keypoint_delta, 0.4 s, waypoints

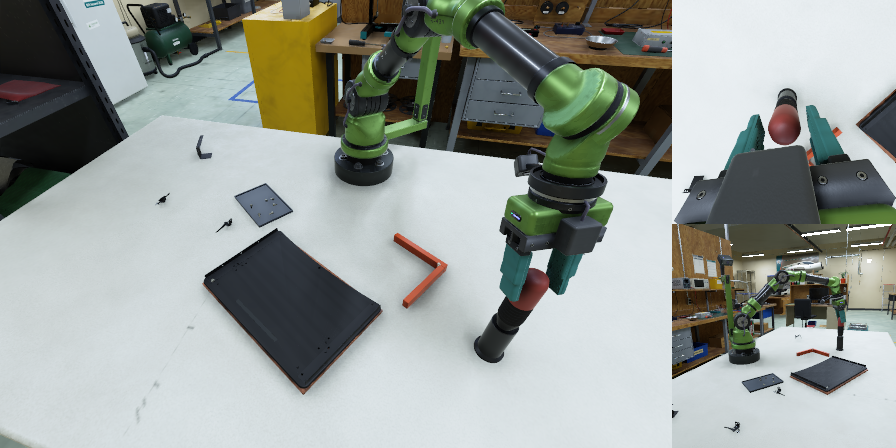R 248 353 251, 4 97 -24, -99 0 -14, 52. Camera 542, -2 69 73, 100 2 0

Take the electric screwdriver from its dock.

R501539501491501498505500500
